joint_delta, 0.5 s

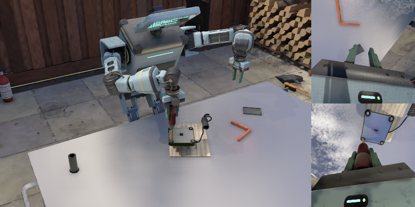R joints 114 26 -71 75 84 -107 -127, 592 -173 261, 0 1 -100, 8 100 1, 36. L joints 134 62 -96 108 -79 97 -35, 467 331 272, 0 0 -100, -99 -15 0, 34. Torso joints 411. Base. Camera 1788 -901 1170, -75 40 -52, 47 88 0

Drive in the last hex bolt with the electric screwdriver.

R526507446497537532500465 L501499500499500501500500 B500500500
